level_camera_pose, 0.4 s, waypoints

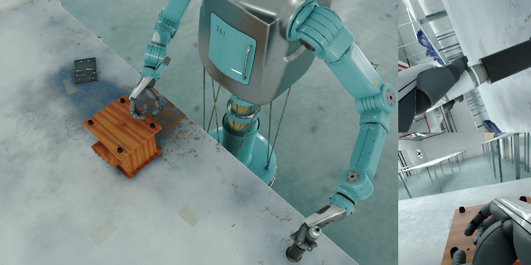R -154 853 686, 38 57 -72, -87 -4 -49, 15, tips 17 25 107, 17 68 108, 6 43 75. L 317 903 263, -6 44 -90, 100 5 -4, 0, tips 61 -97 79, 22 -62 96, 5 -58 89. Base. Camera 1042, 1 80 59, 100 -1 0
R462713421538557428413496451015t500500500i500500500m500500500 L579726316494544410600505496000t500500500i500500500m500500500 B500500500

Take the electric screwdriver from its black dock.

R462713421538558428413496451015t499498500i500499500 L578726315494544411600505496000t504501501i500506495m500504494
